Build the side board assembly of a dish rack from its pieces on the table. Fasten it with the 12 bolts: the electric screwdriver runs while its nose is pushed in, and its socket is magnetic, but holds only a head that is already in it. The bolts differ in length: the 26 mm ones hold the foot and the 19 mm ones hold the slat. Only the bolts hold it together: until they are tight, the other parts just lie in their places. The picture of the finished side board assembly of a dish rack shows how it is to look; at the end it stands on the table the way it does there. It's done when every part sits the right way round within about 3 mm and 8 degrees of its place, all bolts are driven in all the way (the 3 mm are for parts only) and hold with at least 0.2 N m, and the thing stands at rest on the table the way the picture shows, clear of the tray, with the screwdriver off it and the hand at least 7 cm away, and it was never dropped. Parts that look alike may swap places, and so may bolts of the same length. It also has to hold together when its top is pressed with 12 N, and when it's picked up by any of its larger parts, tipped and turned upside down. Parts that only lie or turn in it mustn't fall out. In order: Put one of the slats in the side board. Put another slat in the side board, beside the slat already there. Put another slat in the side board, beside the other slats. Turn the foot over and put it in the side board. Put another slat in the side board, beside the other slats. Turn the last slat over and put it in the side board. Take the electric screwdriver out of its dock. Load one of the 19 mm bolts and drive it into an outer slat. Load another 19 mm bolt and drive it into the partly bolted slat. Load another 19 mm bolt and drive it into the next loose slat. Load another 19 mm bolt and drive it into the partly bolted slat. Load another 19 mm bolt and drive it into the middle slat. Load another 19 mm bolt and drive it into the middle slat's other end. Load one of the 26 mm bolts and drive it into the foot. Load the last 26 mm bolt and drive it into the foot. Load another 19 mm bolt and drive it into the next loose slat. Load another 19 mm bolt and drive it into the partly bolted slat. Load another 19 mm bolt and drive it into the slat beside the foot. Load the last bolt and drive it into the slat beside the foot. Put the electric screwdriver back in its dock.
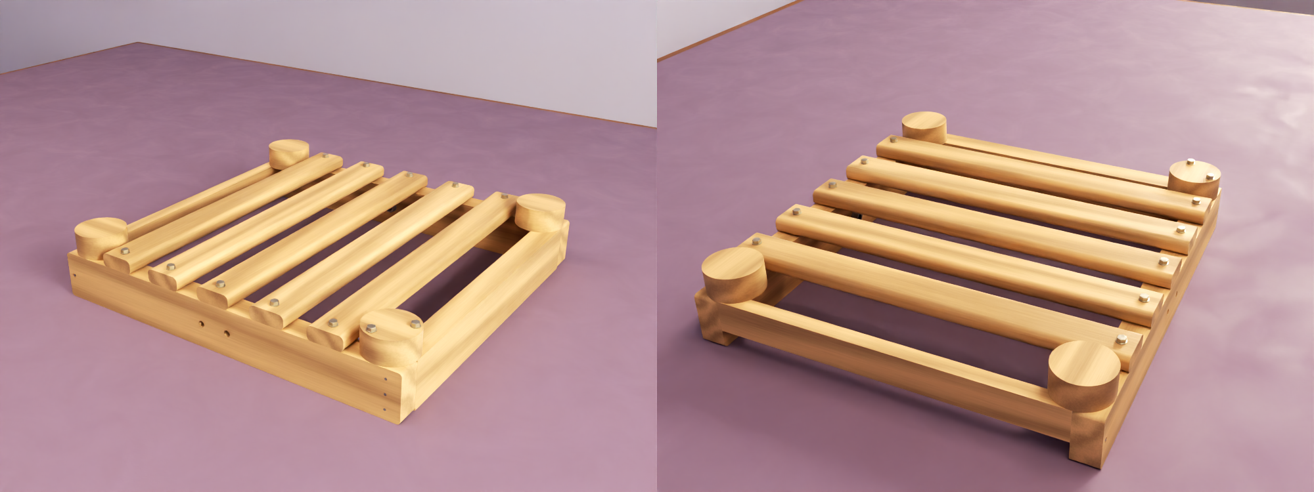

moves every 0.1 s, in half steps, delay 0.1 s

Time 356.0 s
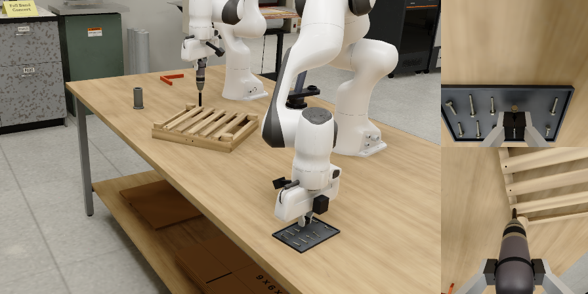C522 R482611722501600500443500418035e530498811 L554656516498600504576499565001e579527599

L472452579532506515500
L468454592537506519500
L465458599540506521500
L462462602541506523500
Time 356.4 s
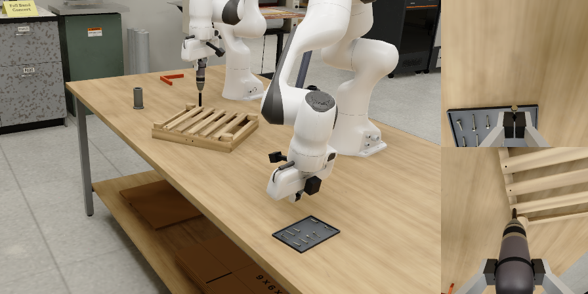C522 R482611722501600500443500418035e530498811 L549648530489597522579495562001e584520604

R500506500 L463464603541508523500
L462466602542508525500
L463470603542506525500
R500506503 L463474603543504524500
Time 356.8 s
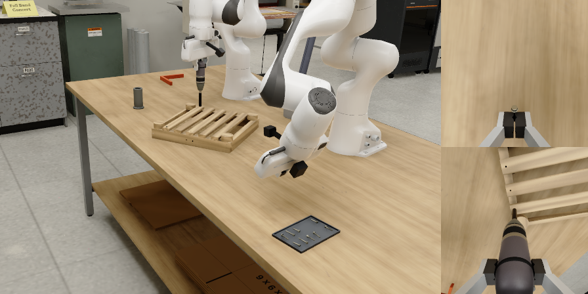C522 R482611722501600500443501418035e530498811 L541640552477584548583491555001e588515608

L461476606542506525500
L461480606543506527500
R500506500 L462480608542504528500
L464482609542504528500
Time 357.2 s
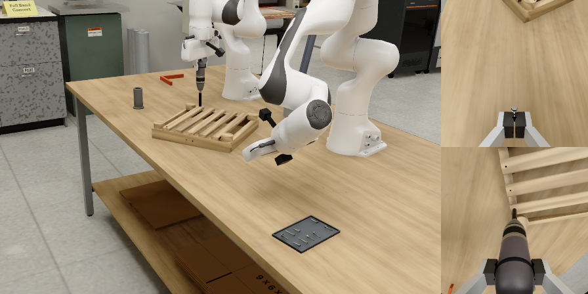C522 R482611722501600500443500418035e530498811 L533635574466562571587491549001e590514608

L464486609542502528500
L462492608543502527500
L462496605540502527500
R502508501 L463502603539502526500
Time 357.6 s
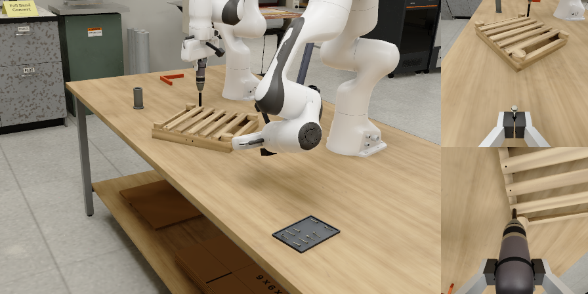C522 R482611722501600500443501418035e530498811 L525632599458528586589496545001e587518605

L467504593533500523500
L470506580527500518500
L477506560516500512500
L484504539509500505500
